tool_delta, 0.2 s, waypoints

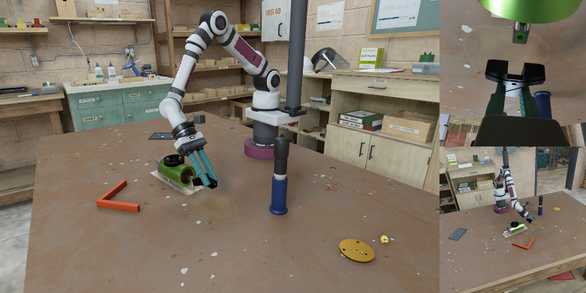R -39 342 658, 45 76 -47, 72 0 69, 18. Camera 408, -1 35 94, 100 3 0

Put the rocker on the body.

R508501494501499499482
